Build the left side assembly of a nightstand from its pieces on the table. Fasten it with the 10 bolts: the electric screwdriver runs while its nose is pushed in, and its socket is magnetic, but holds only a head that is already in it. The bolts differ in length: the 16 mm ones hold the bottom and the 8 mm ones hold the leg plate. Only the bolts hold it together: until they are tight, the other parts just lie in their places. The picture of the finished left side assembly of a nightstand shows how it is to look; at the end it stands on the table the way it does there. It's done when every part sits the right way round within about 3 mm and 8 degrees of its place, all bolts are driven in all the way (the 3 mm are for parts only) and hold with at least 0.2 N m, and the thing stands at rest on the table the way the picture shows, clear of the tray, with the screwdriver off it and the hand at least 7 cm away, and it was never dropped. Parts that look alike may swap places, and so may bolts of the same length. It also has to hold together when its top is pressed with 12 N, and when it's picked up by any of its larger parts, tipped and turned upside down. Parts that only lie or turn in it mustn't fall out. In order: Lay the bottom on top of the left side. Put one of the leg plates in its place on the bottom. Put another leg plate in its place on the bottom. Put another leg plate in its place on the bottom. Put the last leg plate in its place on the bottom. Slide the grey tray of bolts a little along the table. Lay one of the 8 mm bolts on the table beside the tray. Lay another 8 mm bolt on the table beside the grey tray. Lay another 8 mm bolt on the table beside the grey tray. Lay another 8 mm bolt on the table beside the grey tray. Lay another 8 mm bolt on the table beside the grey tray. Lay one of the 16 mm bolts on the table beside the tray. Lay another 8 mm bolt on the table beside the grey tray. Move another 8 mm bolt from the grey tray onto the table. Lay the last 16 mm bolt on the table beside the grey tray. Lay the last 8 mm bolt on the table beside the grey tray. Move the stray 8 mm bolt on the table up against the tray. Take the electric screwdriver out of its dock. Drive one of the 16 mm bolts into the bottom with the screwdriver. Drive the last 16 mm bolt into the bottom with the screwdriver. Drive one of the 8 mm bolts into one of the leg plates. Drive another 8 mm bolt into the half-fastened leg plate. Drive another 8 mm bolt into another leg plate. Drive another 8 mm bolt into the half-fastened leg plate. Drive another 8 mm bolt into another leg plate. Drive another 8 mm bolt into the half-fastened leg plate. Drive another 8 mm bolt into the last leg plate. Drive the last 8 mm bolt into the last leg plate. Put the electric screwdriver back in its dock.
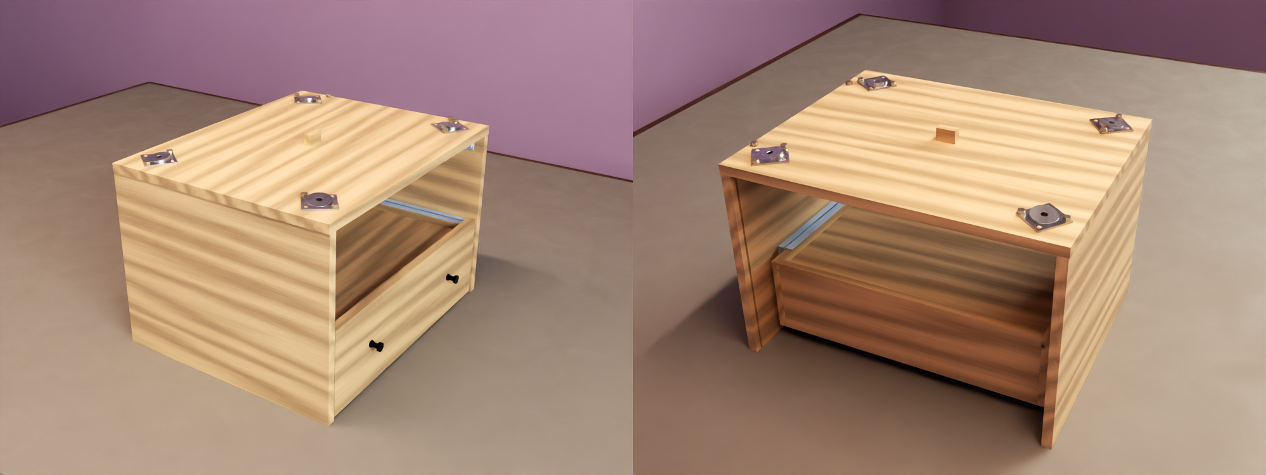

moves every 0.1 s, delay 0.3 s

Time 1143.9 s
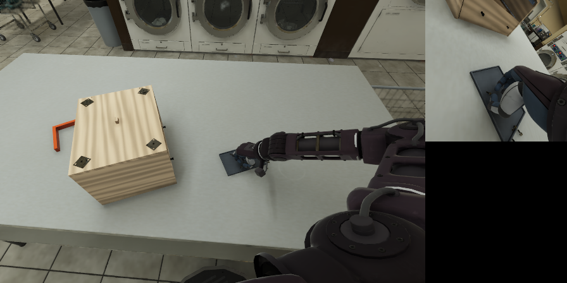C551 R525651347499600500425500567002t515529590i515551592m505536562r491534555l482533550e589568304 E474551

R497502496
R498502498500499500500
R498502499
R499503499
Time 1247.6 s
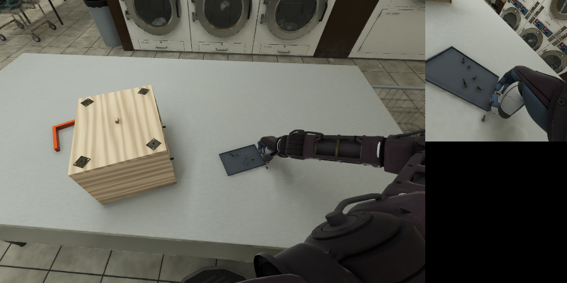C551 R543648355489599498473499596002t514528590i515551592m505536562r492534556l482533550e596567296 E474551

R491500501503472496500
R491500501503472496500
R491501500503474497500
R492505498502482498500
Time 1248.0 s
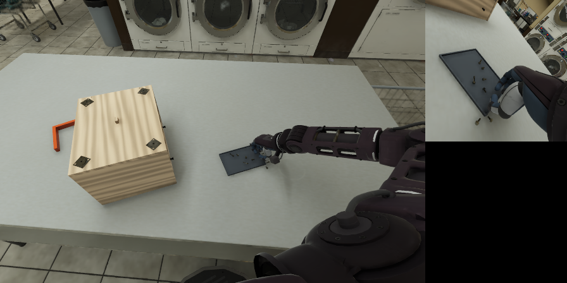C551 R539649355495600497437499578003t514528590i515551592m505537562r492534556l482533550e594566299 E474551

R495507497501491499500
hold
hold
R499500499
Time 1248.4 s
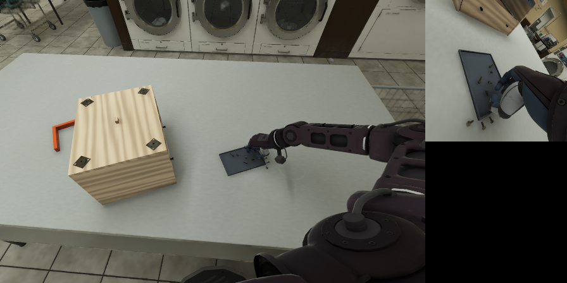C551 R537650355499600500416500555003t514528590i515552592m505537562r492534556l482533550e591567302 E474551

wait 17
R497500497
R496501494
R497502494
R500503496
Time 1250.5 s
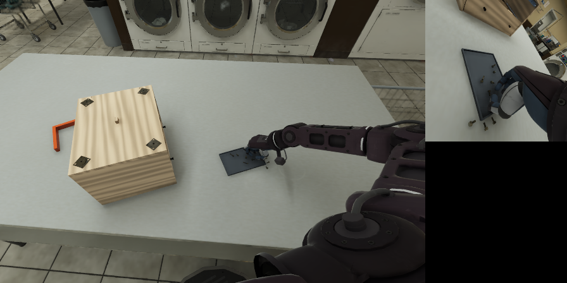C551 R537651355500600500416500554003t514528590i515552592m505537562r492534556l482533550e591569302 E474551

R502502497
R503500497
R504499496
R505499496
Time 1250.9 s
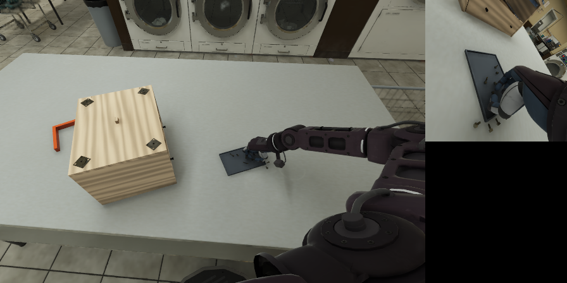C551 R536652353500600499416500554003t514528590i515552592m505537562r492534556l482533550e591569302 E474551

R505500496
R504499496
R504499496
R504498496
